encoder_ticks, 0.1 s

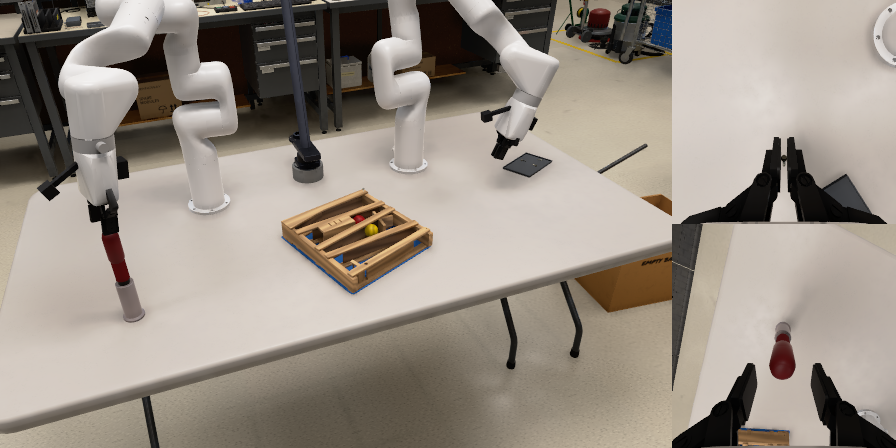R joints -8 0 -18 113 -6 61 45, 501 -566 261, 5 -13 -99, -93 -37 0, 58. L joints -11 -13 -29 144 9 64 -142, 322 494 138, -5 -36 -93, -99 13 0, 6. Camera 1566 -413 833, -81 26 -53, 33 94 -4
1963,2049,1838,3332,1977,2746,2562,58,1918,1904,1713,3683,2150,2772,435,6

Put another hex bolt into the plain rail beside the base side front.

1963,2049,1838,3332,1977,2746,2563,58,1979,1955,1739,3651,2212,2825,369,0
